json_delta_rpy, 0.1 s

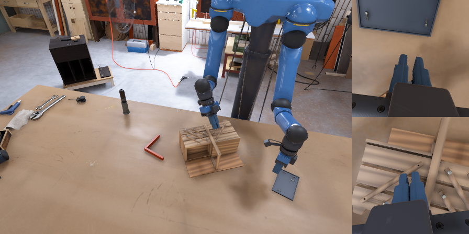R 578 59 177, 18 53 -83, 95 -30 1, 6. L 597 400 100, 10 -3 -99, 100 -1 10, 12. Base. Camera 1336 359 948, -60 -44 -67, -58 81 -1

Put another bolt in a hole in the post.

{"right": {"position": {"x": 0.6, "y": -0.2, "z": -4.5}, "grip": 0.00}, "left": {"position": {"x": -12.0, "y": 18.5, "z": -8.8}, "rotation": {"roll": 3.8, "pitch": 1.2, "yaw": 1.1}}}
